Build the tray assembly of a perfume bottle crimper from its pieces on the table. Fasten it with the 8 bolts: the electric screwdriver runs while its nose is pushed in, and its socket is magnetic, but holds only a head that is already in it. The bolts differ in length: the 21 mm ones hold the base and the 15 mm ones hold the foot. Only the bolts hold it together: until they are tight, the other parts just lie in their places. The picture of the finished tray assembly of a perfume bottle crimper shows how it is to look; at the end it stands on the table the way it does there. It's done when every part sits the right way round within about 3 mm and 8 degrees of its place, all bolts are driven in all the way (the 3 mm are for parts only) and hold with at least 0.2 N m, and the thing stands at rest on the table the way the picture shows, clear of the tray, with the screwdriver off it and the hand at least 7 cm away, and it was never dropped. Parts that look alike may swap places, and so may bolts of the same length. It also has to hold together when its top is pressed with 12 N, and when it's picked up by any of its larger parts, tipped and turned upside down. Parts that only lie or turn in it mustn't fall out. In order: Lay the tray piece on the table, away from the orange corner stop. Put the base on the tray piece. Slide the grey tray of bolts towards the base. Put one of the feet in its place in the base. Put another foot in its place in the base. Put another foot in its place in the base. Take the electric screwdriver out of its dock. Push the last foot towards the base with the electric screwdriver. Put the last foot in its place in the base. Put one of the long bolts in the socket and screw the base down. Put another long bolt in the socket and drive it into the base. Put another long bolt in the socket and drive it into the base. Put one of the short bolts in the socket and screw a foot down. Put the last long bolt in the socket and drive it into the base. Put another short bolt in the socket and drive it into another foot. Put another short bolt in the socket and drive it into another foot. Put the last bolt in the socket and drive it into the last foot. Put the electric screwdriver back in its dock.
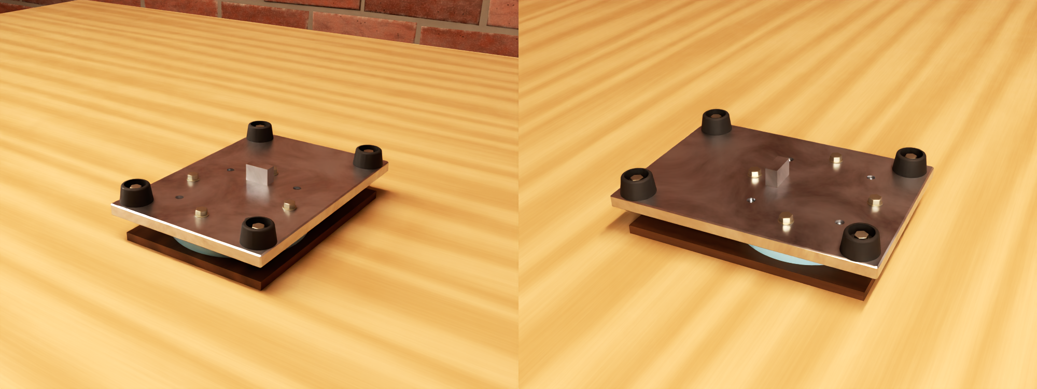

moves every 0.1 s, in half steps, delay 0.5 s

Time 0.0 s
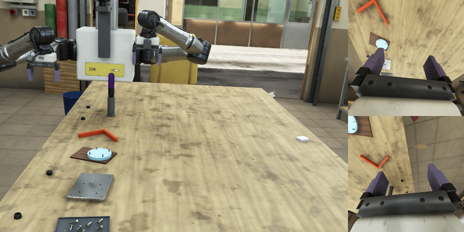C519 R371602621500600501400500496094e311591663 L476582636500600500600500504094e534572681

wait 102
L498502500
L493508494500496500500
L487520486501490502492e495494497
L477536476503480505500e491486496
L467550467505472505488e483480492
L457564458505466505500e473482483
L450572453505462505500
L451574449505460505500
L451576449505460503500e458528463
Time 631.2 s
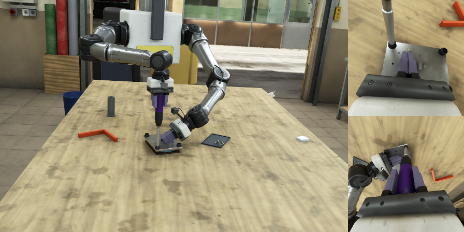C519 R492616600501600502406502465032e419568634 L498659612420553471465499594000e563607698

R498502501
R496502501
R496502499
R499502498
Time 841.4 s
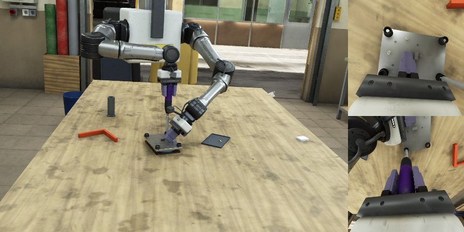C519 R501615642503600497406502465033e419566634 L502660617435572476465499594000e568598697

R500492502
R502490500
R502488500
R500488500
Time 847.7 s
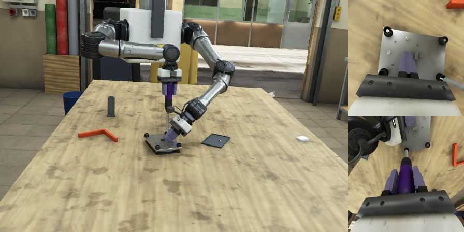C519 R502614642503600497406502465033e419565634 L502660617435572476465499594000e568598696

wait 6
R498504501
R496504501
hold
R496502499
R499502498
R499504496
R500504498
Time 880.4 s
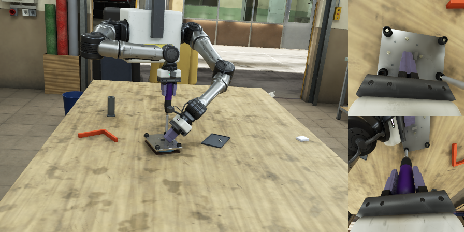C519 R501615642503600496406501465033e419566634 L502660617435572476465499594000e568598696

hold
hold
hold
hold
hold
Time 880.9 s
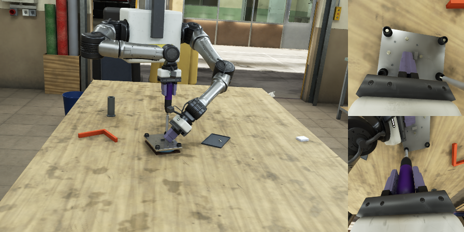C519 R501615643503600496406501465033e420566634 L502660617435572476465499594000e568598696

hold
hold
hold
hold
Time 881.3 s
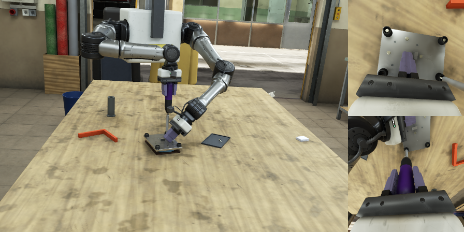C519 R501615643503600496406501465033e420566634 L502660617435572476465499594000e568598696

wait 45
R500500500
hold
R500500500
R500500500
hold
R500500500
R500500500
hold
hold
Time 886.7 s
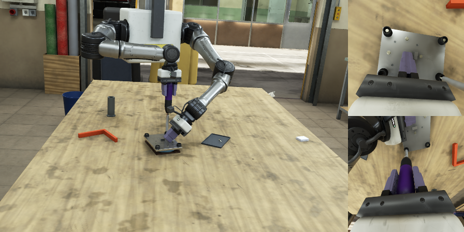C519 R501615643503600496406501465033e420566634 L502660617435572476465499594000e568598696

hold
hold
hold
hold
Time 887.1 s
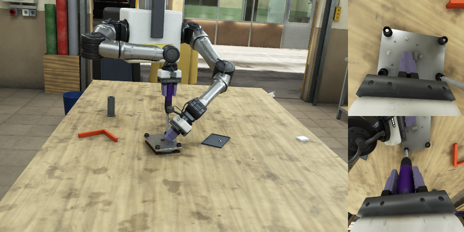C519 R501616643503600496406501465033e420566634 L502660617435572476465499594000e568598696

hold
hold
R502498500
R502500500
hold
hold
R498498500
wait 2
R500498498
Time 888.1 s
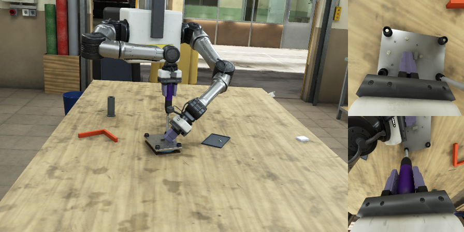C519 R502616643503600496406501465033e420566634 L502660617435572476465499594000e568598696

hold
hold
hold
R502498500
hold
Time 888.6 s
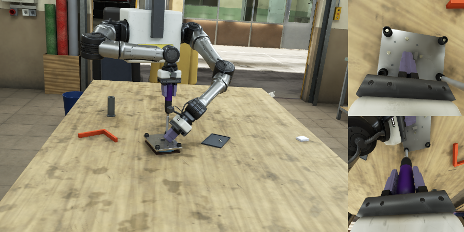C519 R501616643503600496406501465033e420566634 L502660617435572476465499594000e568598696

hold
R500498502
R498500501
hold
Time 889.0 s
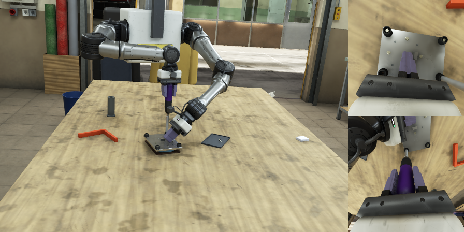C519 R502616643503600496406501465033e420566634 L502660617435572476465499594000e568598696

R499500498
hold
R500500498
hold
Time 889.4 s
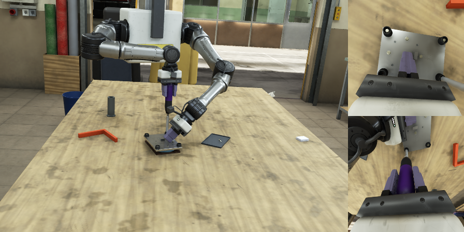C519 R502616643503600496406501465033e420566634 L502660617435572476465499594000e568598696

hold
R502500500
hold
hold
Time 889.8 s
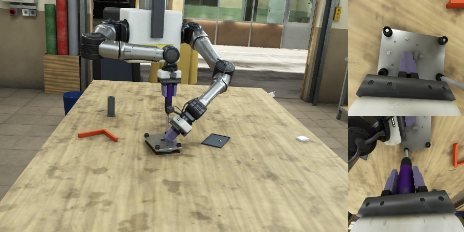C519 R502616643503600497406501465033e420566634 L502660617435572476465499594000e568598696

R498500500
hold
hold
hold
hold
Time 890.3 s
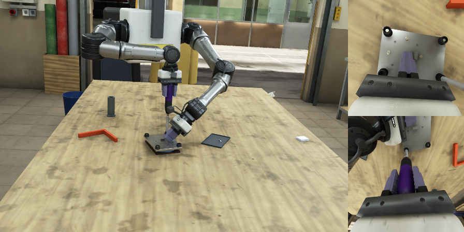C519 R502616643502600496406501465033e420566634 L502660617435572476465499594000e568598696

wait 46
R500502500
R500504502
hold
R501506502
hold
R500506502
R500508502
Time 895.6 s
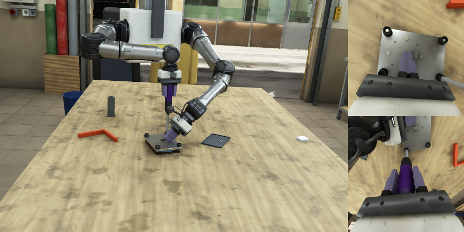C519 R502616643503600496406501465033e420566634 L502660617435572476465499594000e568598696

hold
R499508504
R501510504
hold
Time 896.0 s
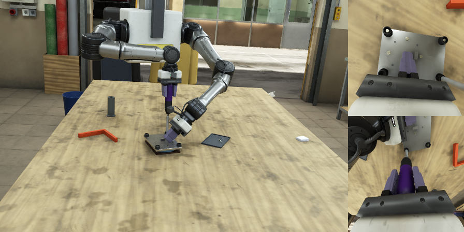C519 R502616643502600496406501465033e420567634 L502660617435572476465499594000e568598696

hold
hold
R499508504
hold
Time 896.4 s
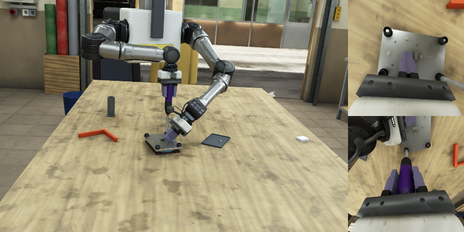C519 R502617643503600495406501465033e420567634 L502660617435572476465499594000e568598696

hold
hold
R499510504
hold
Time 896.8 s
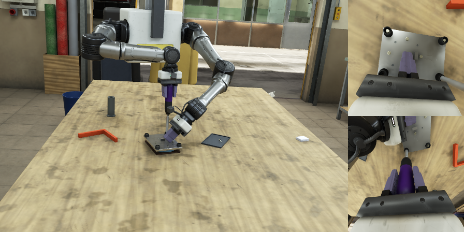C519 R502617643502600495406500465033e420567634 L502660617435572476465499594000e568598696

hold
hold
R501510502
hold
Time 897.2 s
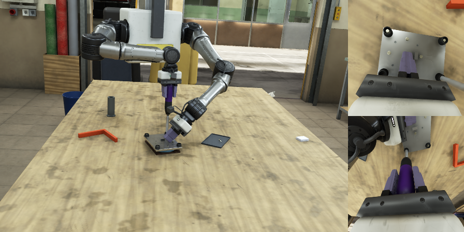C519 R502617643503600495406501465033e420567635 L502660617435572476465499594000e568598696

hold
R499508504
hold
R499510504
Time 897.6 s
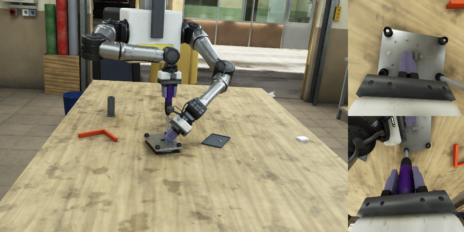C519 R502617643503600495406501465033e420567635 L502660617435572476465499594000e568598696

hold
hold
hold
R499510504
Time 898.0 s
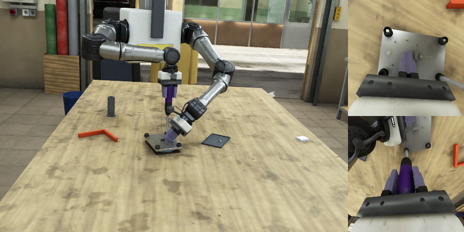C519 R502618643502600495406501465033e420567635 L502660617435572476465499594000e568598696

hold
hold
hold
hold
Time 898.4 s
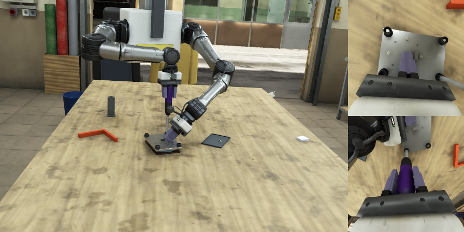C519 R502618643502600495406501465033e420567635 L502660617435572476465499594000e568598696

hold
hold
hold
hold
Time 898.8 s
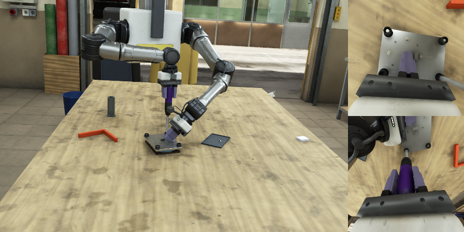C519 R502618643503600495406501465033e420567635 L502660617435572476465499594000e568598696

hold
hold
hold
hold
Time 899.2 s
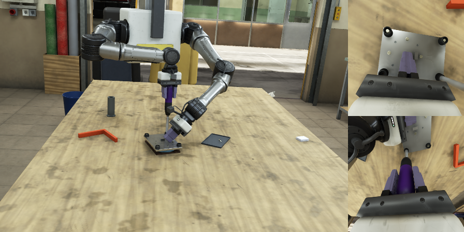C519 R502618643503600495406501465033e420567635 L502660617435572476465499594000e568598696

hold
hold
hold
hold
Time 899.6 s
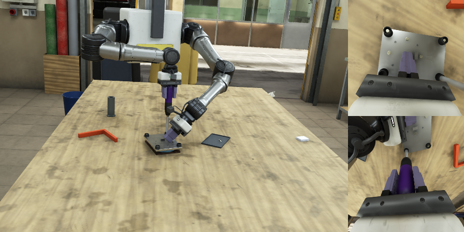C519 R502618643503600495406501465033e420568635 L502660617435572476465499594000e568598696

hold
hold
hold
hold
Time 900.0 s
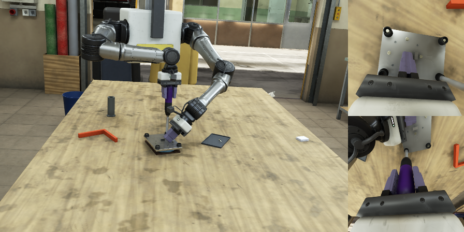C519 R502618643503600495406501465033e420568635 L502660617435572476465499594000e568598696

hold
hold
hold
hold
